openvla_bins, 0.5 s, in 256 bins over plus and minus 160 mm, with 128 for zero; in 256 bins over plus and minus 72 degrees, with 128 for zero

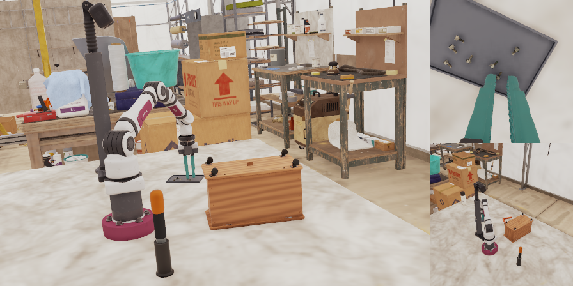R -103 136 2036, 8 97 22, 99 -10 7, 14. Camera 608, -8 -97 -22

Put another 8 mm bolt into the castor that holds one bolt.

127 137 130 128 130 128 45
